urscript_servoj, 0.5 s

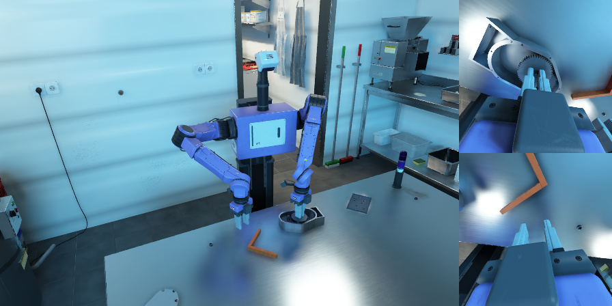R joints 115 47 46 103 -57 -74 37, 501 -249 87, -1 1 -100, 50 -87 -1, 35. L joints 129 -13 24 92 -6 -42 79, 493 28 73, 2 -3 -100, 50 -87 3, 11. Torso joints 716. Base. Camera 1581 -510 964, -88 18 -43, 22 97 -5
servoj([2.0034, 0.8274, 0.8093, 1.7919, -0.9907, -1.2976, 0.6381]) # right
rq_move(159) # right
servoj([2.2511, -0.2237, 0.4180, 1.6020, -0.1044, -0.7415, 1.3780]) # left
rq_move(225) # left
set_torso([0.716])
set_base([0.000, 0.000, 0.0000])

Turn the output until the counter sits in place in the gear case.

servoj([2.0045, 0.8286, 0.8088, 1.7942, -0.9921, -1.2972, 0.6393]) # right
servoj([2.2423, -0.2071, 0.4327, 1.5960, -0.1244, -0.7538, 1.3249]) # left
rq_move(255) # left
set_base([0.000, 0.000, -0.0006])
